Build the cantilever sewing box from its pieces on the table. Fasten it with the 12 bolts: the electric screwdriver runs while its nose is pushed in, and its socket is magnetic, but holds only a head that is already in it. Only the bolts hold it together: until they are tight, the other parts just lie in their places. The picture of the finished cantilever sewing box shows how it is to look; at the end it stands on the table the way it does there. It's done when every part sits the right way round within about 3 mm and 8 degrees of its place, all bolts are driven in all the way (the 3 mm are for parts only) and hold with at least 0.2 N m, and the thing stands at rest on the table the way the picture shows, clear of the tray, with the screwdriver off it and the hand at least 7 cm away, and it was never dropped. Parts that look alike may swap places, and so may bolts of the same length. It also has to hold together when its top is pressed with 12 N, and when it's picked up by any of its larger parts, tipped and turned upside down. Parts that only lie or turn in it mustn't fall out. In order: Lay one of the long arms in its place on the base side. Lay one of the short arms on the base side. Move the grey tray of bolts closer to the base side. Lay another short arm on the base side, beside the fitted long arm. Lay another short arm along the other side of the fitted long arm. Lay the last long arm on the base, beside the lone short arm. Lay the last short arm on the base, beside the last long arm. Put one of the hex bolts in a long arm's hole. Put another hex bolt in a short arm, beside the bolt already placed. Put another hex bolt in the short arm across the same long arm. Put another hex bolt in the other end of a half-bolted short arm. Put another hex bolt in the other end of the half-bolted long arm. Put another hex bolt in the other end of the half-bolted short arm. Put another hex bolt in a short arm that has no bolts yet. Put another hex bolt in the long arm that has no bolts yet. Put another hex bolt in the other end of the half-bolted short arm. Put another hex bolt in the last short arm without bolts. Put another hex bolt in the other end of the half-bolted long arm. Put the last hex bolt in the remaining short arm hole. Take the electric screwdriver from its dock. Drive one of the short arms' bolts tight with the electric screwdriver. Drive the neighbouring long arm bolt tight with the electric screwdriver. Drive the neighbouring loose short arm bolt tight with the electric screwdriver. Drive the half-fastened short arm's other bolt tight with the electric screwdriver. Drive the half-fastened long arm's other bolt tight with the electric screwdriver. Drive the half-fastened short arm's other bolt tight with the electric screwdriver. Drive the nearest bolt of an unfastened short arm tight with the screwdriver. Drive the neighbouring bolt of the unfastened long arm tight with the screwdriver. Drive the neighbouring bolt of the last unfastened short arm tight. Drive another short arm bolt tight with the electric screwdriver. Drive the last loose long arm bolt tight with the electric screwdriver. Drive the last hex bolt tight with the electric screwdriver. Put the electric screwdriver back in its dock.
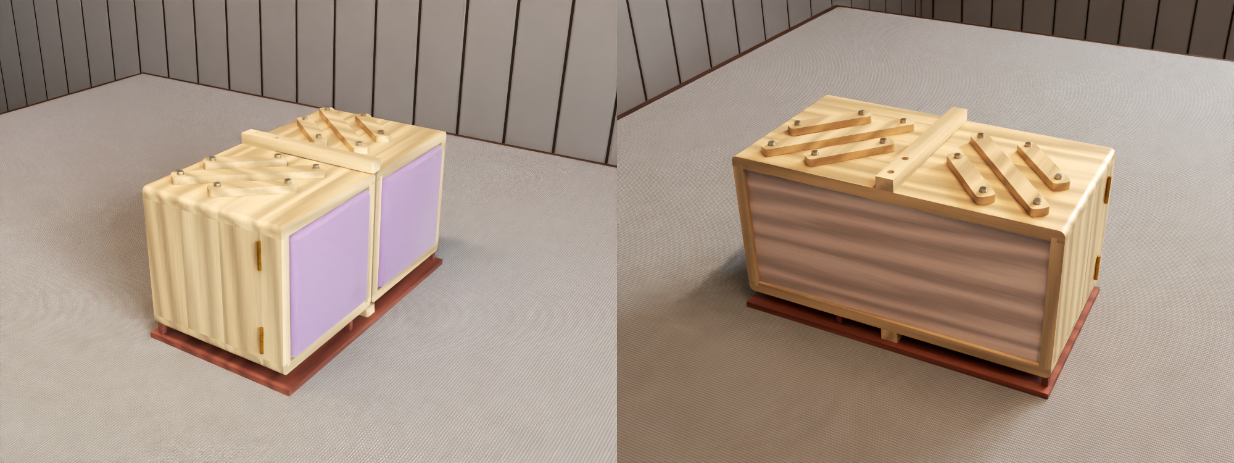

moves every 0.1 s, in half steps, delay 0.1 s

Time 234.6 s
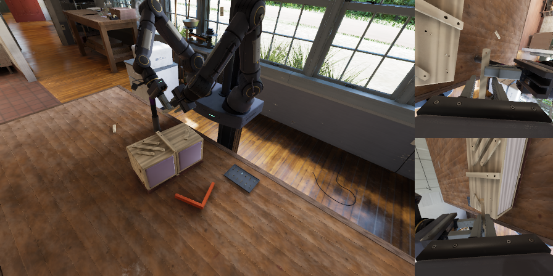C541 R461622434555571456445570545006e430537525 L465622439445570545445429544036e539525449

hold
hold
hold
hold
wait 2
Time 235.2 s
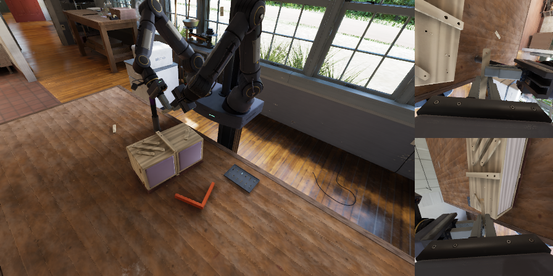C541 R461622434555571456445570545006e430537525 L465622439445570545445429544015e539525449

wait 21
R503500500500500500528
hold
hold
hold
hold
hold
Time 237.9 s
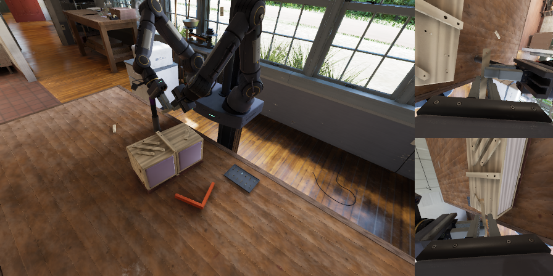C541 R461622433555571456445570545032e430537525 L465622439445570545445429544015e539525449

R501498502
R497490505498500501500
R488480513
R470472526498496504500
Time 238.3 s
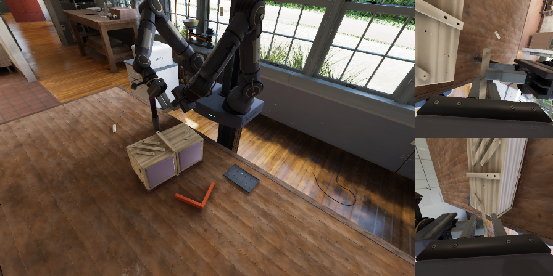C541 R460620435555571456445570545034e431536526 L465622439445570545445429544015e539525449

R449470539499492511500
R430478548499488517505 L502500499
R419492553499482523500 L503502497497498497500
R409506557500478527500 L506506492496494490500
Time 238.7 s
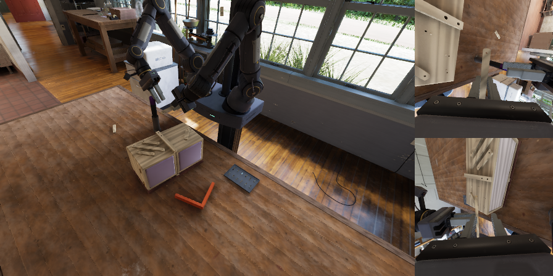C541 R447616444550576459434564539039e434533534 L465622438445571544444429544015e539525449

R406510556501476528497 L511510485497490481500
R406514556503476527500 L516516475496484474500e474500522
R409518554503476527500 L520520469494480466500
R409526554503474527500 L522522465490474461500
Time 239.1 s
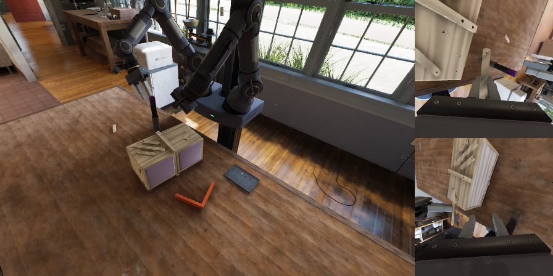C541 R427619455541585468417549526036e433533537 L468625433454581537428442539015e535524453

R412534551504472529500 L525522462488472460500
R416546550504470529500 L527522461486470459500
R423558546505470527500 L528520459484468461500
R432568541507470526500 L527520461481468463500
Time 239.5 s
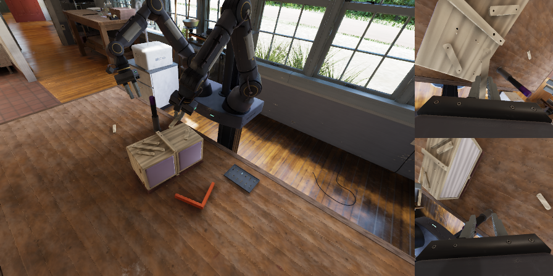C541 R409629465529593477406532508036e429536537 L473630425474594521408469525015e526526462

R440578537508470527500 L528520462480468465500
R447588533508470527500 L525520465481470469500e437530547
R456592528508470525500 L522520470483474475500
R462598526510472520500 L517522477486480481500
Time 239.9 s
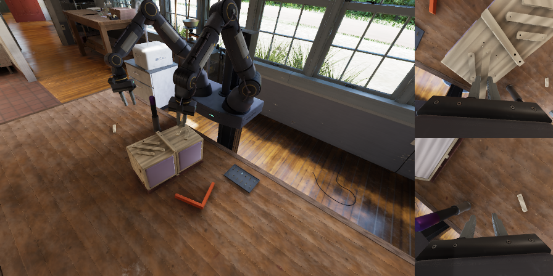C541 R398644472517598486402516491036e424540534 L477634419491599506401491509015e517529469

R466594522510472520500 L512524487491486487500
R469592519510474520500 L508522493
R473588518510474518500 L505514496499496498500
R479570516509480513500
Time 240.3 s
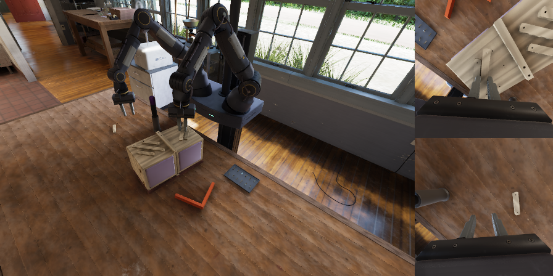C541 R391664476506600496404505472036e417549527 L478639416499600500400499501015e510534473

R484548512506486510500 L501500502
R491524508504492507500
R498510504
L503500500
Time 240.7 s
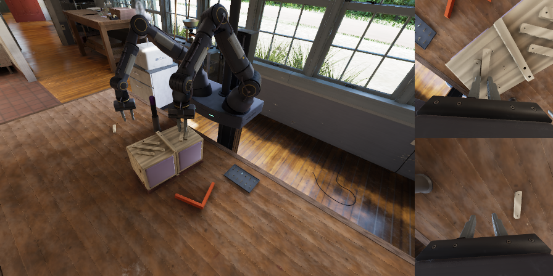C541 R387674478500600500407500463036e414555522 L478639416499600500400499500015e509535472

hold
hold
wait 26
L496502498
L486510496499500498500
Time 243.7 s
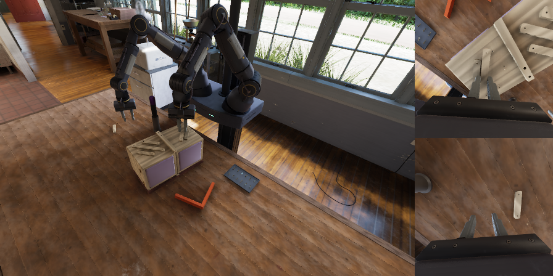C541 R387674478500600500407500463036e414555521 L478639416499600500400499500015e509535472

R502498499 L482514497
L486514499
L496510501
L500508500
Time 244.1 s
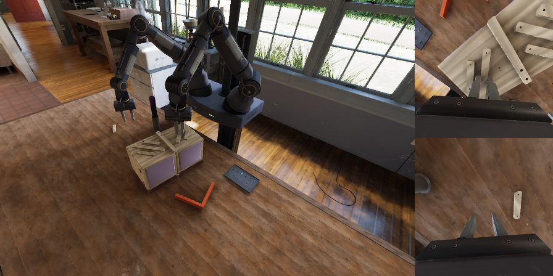C541 R387674478500600500407500463036e414555521 L475642415500600500400500500015e505538472

L504504499
R503498500 L507502499
L506502498
L505502496
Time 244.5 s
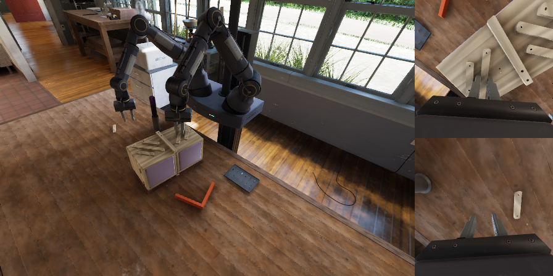C541 R387674478500600500407500463036e414555521 L475643415499600499400499501015e505538471

L503502497
L503504500
L503504503
L502504506
L504504507
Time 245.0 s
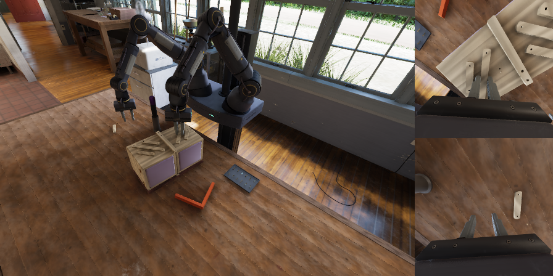C541 R387674478500600500407500463036e414555521 L475643415500600499400500501015e505538471

hold
hold
hold
hold
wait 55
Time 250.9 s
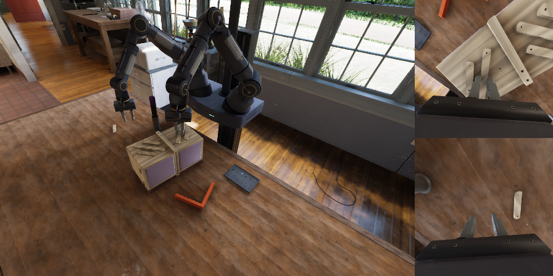C541 R387674478500600500407500463036e414555521 L475643415499600499400499500015e505538472

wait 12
L504504502
L504504499503502500514
L504504499503500500508
L504504499502500499500
hold
hold
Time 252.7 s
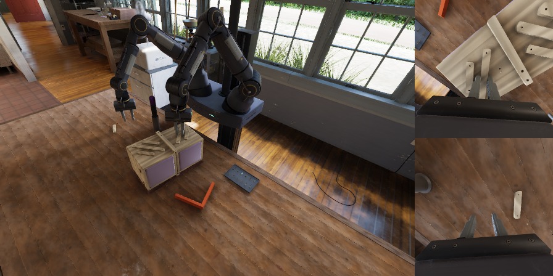C541 R387674478500600500407500463036e414555521 L475643415500600500400500501018e505538471

hold
R500498500 L501494502
R492498494 L504480502
R479500489 L507462499500504500513
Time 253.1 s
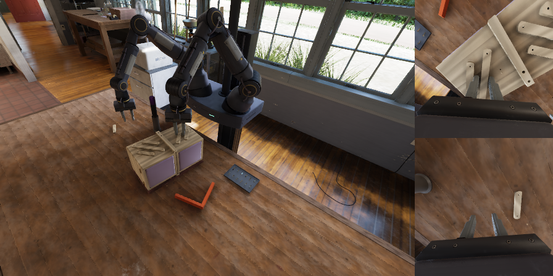C541 R387674478500600500407500463036e414555521 L475643415500600500400500501023e505538471

R462502481 L523452487500510500500
R448504474500498500500 L545450469500514500500e535474488
R436506466 L569458448501518502500
R437508465 L581470434500522500500
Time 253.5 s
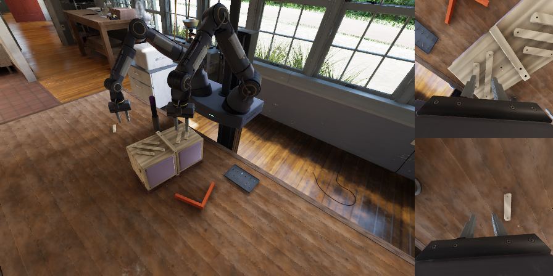C541 R380674474500600500407500463036e411560519 L479634412500600500400500506036e511533471

R447510470 L584474429500524500500
R459516478 L582472430500524500500
R475524487 L585472433500522500500e543488455
R489530494 L586474437500522500500
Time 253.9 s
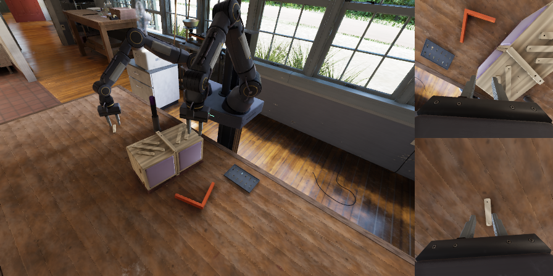C541 R368677468501600501407501462036e407569515 L496628398499600500403499523036e521528460

R496526498 L586474437500524500500
R498518501 L585472436500524500500
R501512502 L588472431499524498500e538500456
R504506502 L588474433499522498500
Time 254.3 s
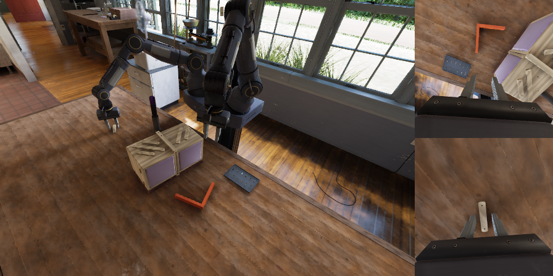C541 R366683467500600500407501462036e406574513 L513623385499600500408499539036e532526451

R503502500 L588476436500522500500
L588476436500524500500
R503500500 L582476439500522500500e524510458
L575476442498520501500
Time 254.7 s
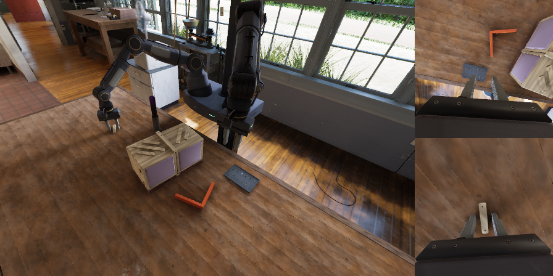C541 R366684467500600500407500462036e406575513 L531618371499600500416499554036e540527442

L555482460500514500500
L537490475499510498500
L516494491
hold
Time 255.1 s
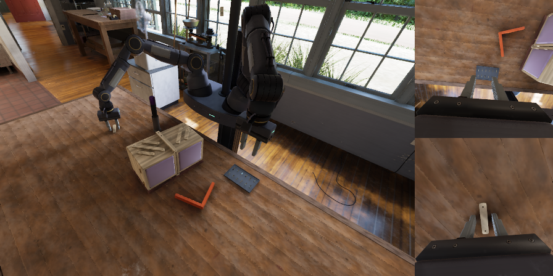C541 R367684467500600500407500462036e405575513 L543614361499600500423500563036e544529435

hold
L501500502
hold
R501498502500498500464
hold
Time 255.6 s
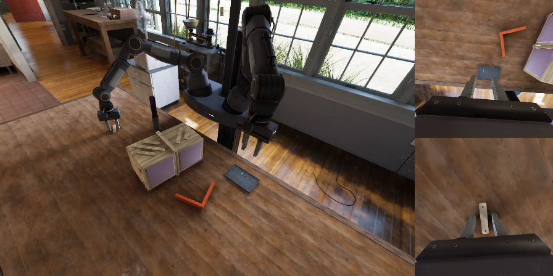C541 R367684467500600500407500462036e405575513 L543614361500600499423500563036e544529436

hold
hold
hold
hold
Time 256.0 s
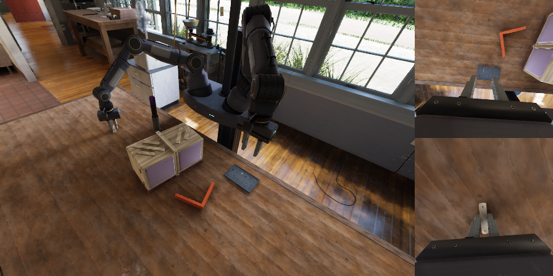C541 R367684467500600500408500462015e405575513 L543614361500600499423500563036e544529436

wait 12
R501494502e498502507
R503478500500502500500
R509460498
R532444485500504500500
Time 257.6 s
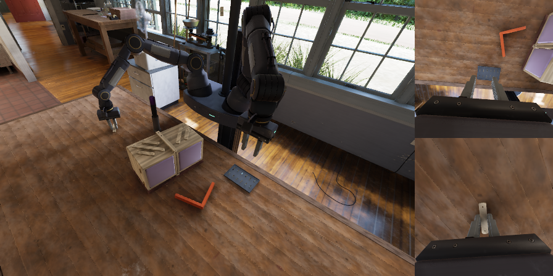C541 R367680467500600500407500462015e406573515 L543614361500600499423500563036e544529436

R558440473500508500500
R576438462500510500500
R581442458500510500500
R584444456500510500500
